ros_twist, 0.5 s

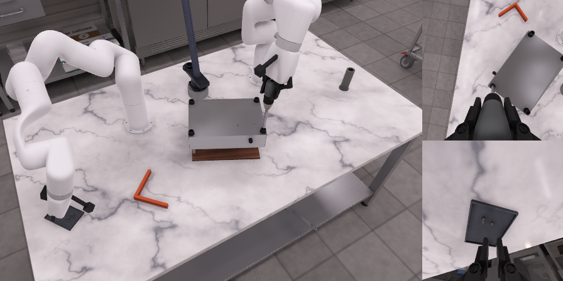R 373 -725 59, -20 -28 -94, 81 -59 0, 13. L 479 26 358, 5 -29 -96, -99 -16 0, 36. Camera 1110 -552 1049, -58 33 -75, 49 87 0

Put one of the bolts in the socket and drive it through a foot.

right_twist: {linear: {x: 0.000, y: 0.000, z: -0.004}, angular: {x: 0.00, y: 0.00, z: -0.02}}
right_gripper: {position: 0.013}
left_twist: {linear: {x: 0.000, y: 0.000, z: 0.003}, angular: {x: 0.00, y: 0.00, z: 0.00}}
left_gripper: {position: 0.026}
